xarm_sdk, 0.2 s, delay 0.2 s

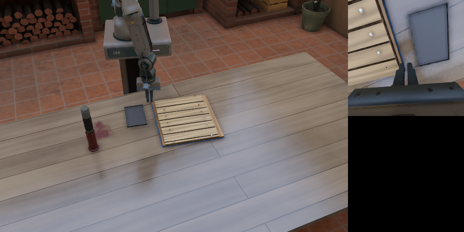R 418 82 63, -2 0 -100, -8 -100 0, 6. Base. Camera 1711 56 1097, -74 8 -66, 12 99 0
arm.set_servo_cartesian([418.2, 82.1, 63.5, 179.7, 1.1, -4.7])
arm.set_gripper_position(48)
base.move(0.0, 0.0, 0.0)

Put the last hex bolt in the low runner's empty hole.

arm.set_servo_cartesian([412.1, 98.4, 62.9, 180.0, -5.7, -7.5])
arm.set_gripper_position(27)
